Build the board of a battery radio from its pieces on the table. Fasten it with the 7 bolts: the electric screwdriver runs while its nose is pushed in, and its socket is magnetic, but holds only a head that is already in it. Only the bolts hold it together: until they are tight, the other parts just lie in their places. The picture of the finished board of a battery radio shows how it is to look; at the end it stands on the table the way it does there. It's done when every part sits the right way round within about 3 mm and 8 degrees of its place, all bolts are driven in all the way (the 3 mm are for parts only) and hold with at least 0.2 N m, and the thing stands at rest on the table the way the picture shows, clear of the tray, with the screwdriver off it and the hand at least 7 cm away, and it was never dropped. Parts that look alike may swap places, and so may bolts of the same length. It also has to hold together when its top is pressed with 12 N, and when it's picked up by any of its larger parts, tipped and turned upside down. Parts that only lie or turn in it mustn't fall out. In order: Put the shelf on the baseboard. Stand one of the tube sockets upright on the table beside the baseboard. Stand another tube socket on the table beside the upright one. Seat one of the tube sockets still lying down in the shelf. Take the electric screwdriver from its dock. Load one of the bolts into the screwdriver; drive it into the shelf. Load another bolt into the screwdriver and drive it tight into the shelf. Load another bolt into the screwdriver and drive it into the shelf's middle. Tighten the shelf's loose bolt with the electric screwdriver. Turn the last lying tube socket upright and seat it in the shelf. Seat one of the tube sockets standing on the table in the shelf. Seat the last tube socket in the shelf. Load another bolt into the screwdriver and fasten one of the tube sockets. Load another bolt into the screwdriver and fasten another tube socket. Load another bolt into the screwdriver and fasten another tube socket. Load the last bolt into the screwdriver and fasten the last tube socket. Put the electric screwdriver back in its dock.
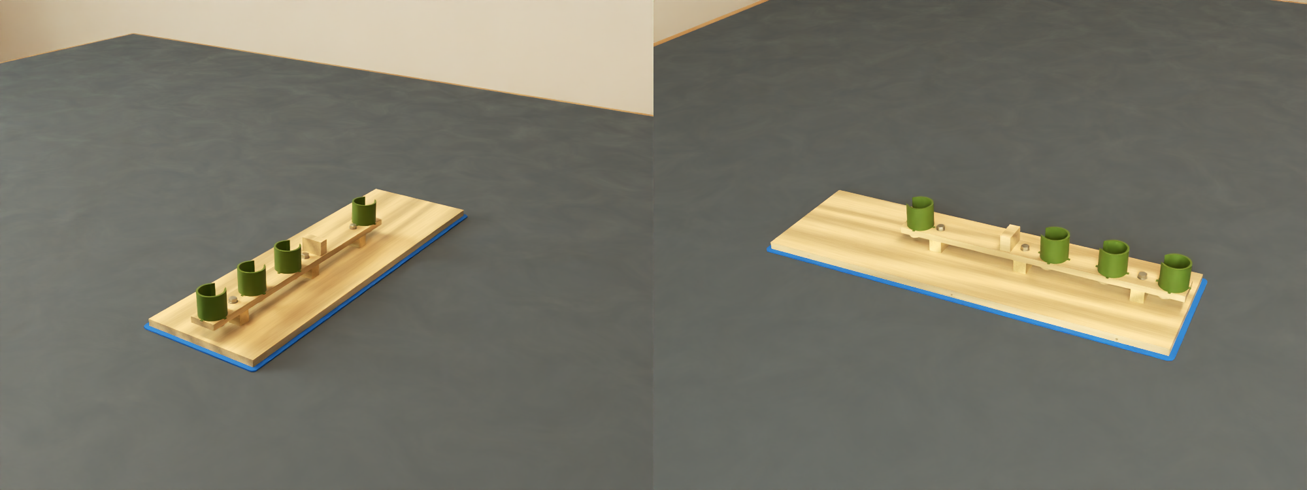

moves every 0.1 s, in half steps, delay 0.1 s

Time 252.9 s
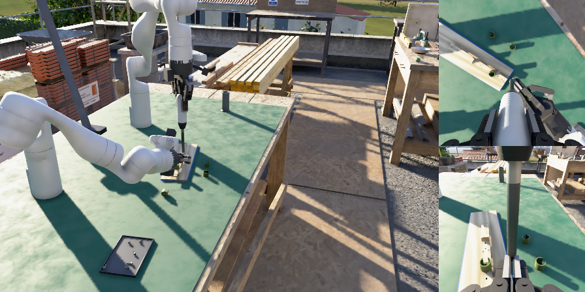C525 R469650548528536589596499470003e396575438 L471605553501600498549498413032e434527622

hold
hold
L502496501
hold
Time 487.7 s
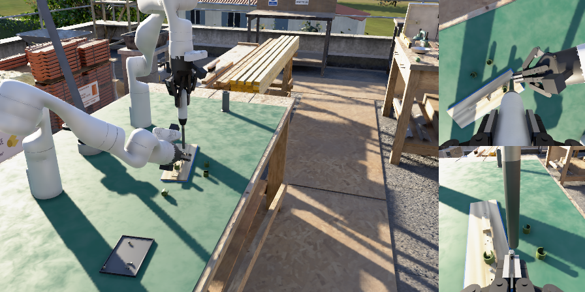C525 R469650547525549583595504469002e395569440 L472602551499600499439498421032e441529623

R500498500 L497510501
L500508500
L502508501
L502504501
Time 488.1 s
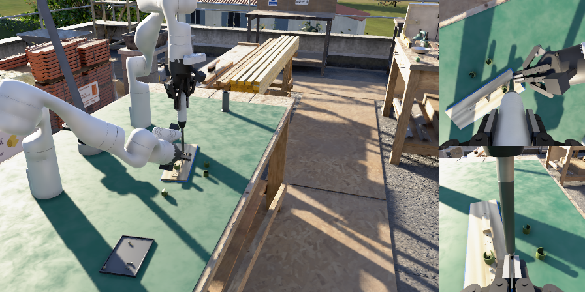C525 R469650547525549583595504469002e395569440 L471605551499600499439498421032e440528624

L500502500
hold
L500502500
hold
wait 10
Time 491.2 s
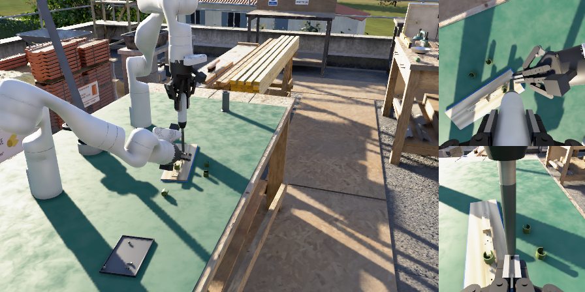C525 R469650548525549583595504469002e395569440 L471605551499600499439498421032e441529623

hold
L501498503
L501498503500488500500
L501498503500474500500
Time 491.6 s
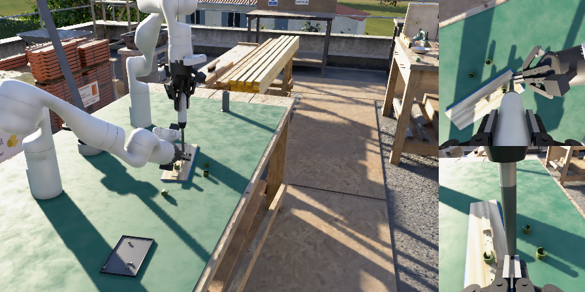C525 R469650548525549583595504469002e395569440 L472605551499600498442498419032e440528624

L500498500500466500500
L498498499501464498500
L498498499501464498500
L500498500500464500500
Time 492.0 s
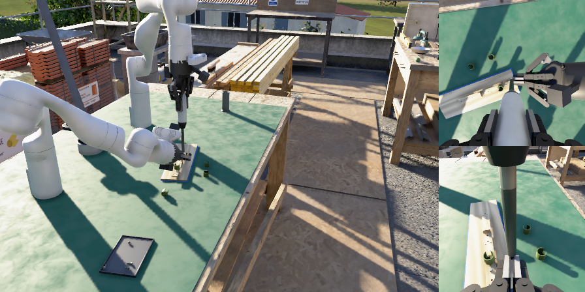C525 R469650547525549583595504469002e395569440 L471605551500600498464498407032e439528623

L503500503499464502500
L501500503500464500500
L500500500502466501500
L500502500502466501500
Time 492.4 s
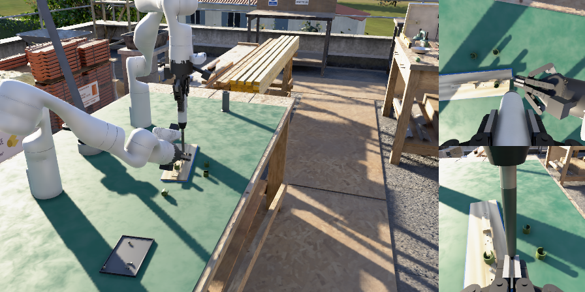C525 R469650547525549583595504469002e395569440 L472605552499600498490498400032e438528623

L500504500500464500500
L498502499501464498500
L498502499503466499500
L499502502500466500500
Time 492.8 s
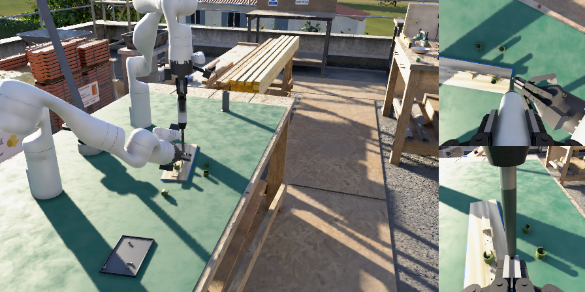C525 R469650547525549583595504469002e395569440 L471605552500600498517498401032e436528622

L501500503499464502500
L501500503500464500500
L500500500500464500500
L500500500500470500500
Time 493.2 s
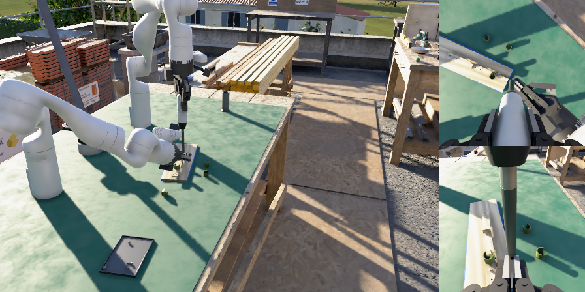C525 R469650547525549583595504469002e395569440 L471605552500600498542498409032e435528622

L500500500502482501500
hold
hold
hold
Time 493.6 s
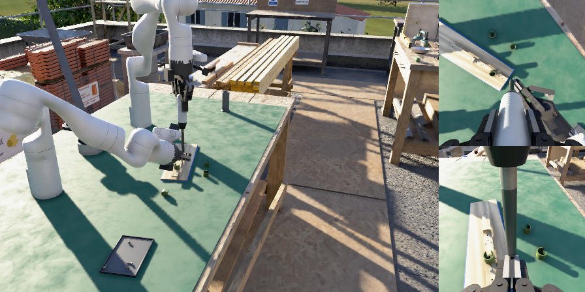C525 R469650548525549583595504469002e395569440 L471605552500600498549498413032e435528621

hold
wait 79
R500500500500500500514
R500500500500500500504
hold
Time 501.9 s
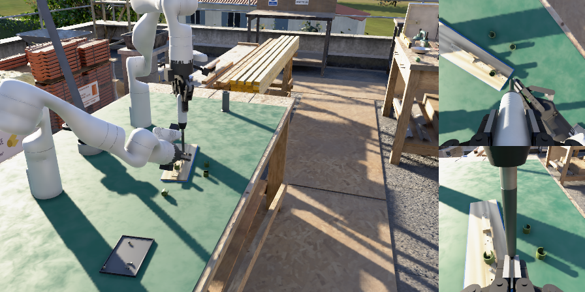C525 R469650548525549583595503469011e395569440 L471606552500600499549499413032e435528621

hold
hold
hold
R501500498
R498500493
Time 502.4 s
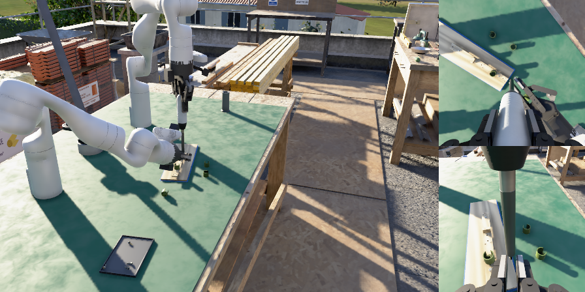C525 R469650547525549583595504469010e395569440 L471606552500600499549499413032e435528621

R495500484
R491500472 L499492502
R486498460497500501503 L499490508
R479498442491500503500 L496494524
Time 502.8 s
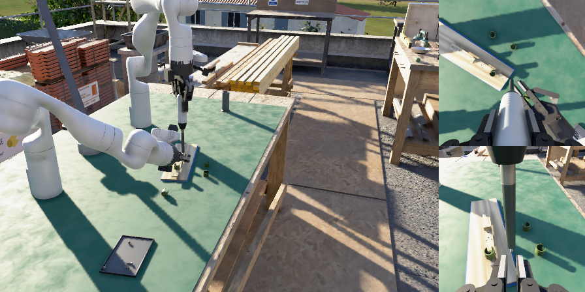C525 R467650543525549583595504469010e391568439 L471605553500600499549499413032e435528622

R472494432482500504515 L492504542
R466490423474500508500 L487516559
R463484422466498512509 L483524570
R458480412458498513500e473362588 L479536582501500498500
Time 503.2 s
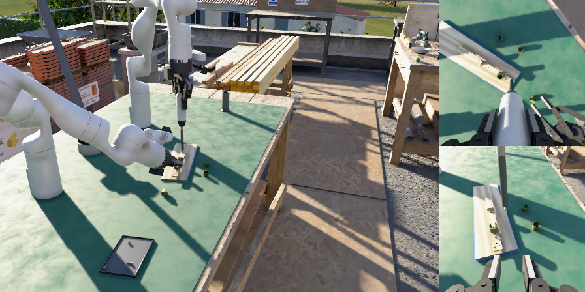C525 R461648528523562575595503468031e382549446 L469607563500600498549498413032e431519632

R451476406451498513504 L478542585
R449476401449498515500 L480544573
R451480401450498517500 L487544557
R459480408455498515500 L492538535
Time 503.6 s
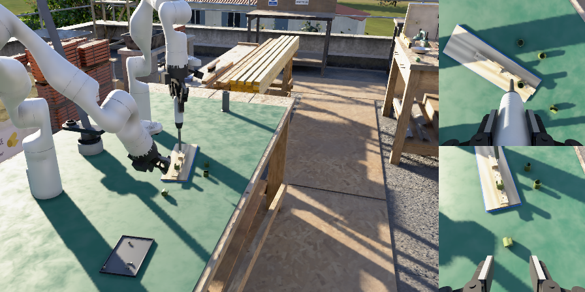C525 R451643508515585550595502468041e376524467 L465617579501600498549498413032e427512643

R463482422460498512500 L497532520
R473486442470500509500 L500522506
R482492465480500508500 L499516502
R491496482490498505500 L500508500
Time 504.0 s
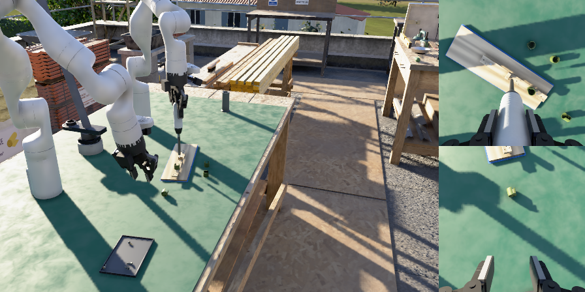C525 R444640493509596527595501468041e374515480 L464624582501600498549498413032e427512643

hold
L500498500
hold
hold
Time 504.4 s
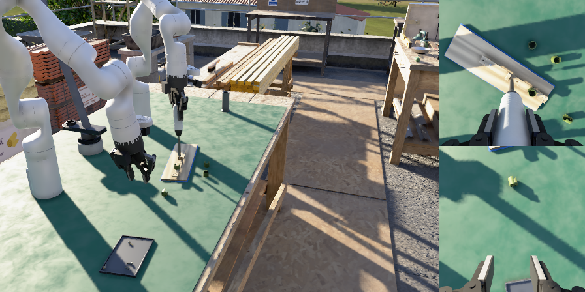C525 R443639492507597524595501469041e375515481 L464624583501600499549498413032e427512643

hold
hold
hold
hold
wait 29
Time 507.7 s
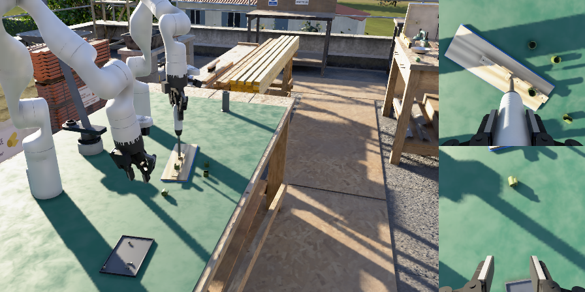C525 R443639492507597524595501469041e375515481 L464624582501600499549498413032e427512643

hold
hold
hold
hold
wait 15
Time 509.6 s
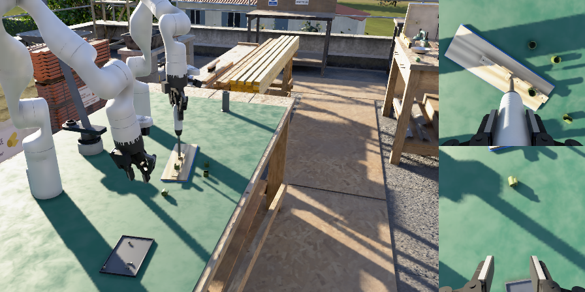C525 R443639492507597524595501469041e375515481 L464624582501600499549498413032e427512643

hold
hold
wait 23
L500500500
L502502501
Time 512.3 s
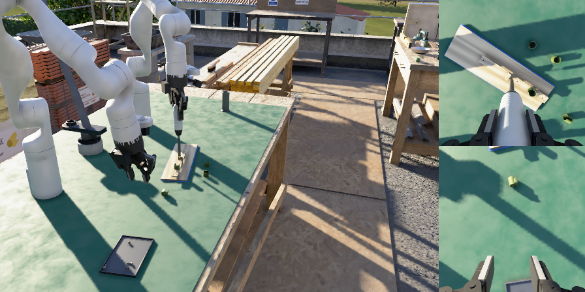C525 R443639492507597524595501469041e375515481 L464624582501600499549498413032e427512643

L502504501
L502504501
L502504501
hold
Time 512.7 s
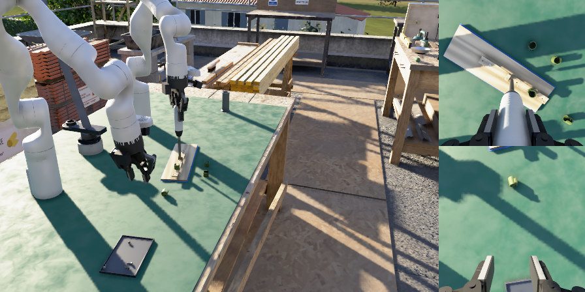C525 R443639492507597524595501469041e375515481 L465626583501600499549498413032e427512642

L500504500
L500504500
hold
hold
hold
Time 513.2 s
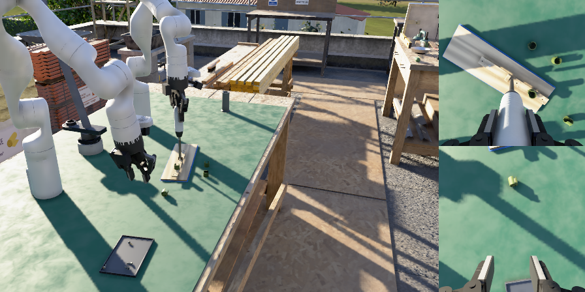C525 R443639492507597524595501469041e375515481 L465626583501600498549498413032e427512642

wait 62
L496502499
L494502500
hold
L497500501
hold
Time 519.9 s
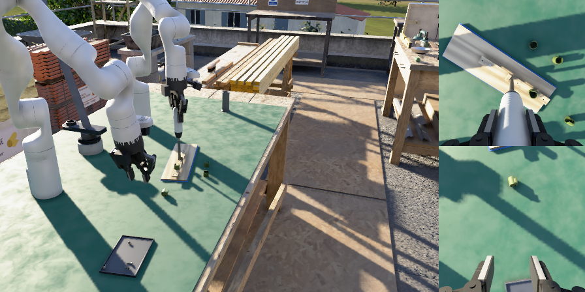C525 R443639492507597524595501469041e375515481 L464627583502600498549498413032e427512642

hold
L503496499
hold
hold
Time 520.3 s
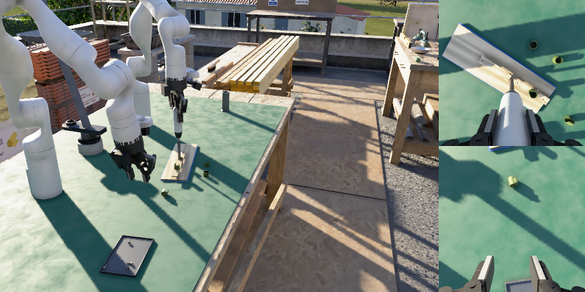C525 R443639492507597524595501469041e375515481 L464627583501600498549498413032e427512642

L502498501
hold
hold
hold
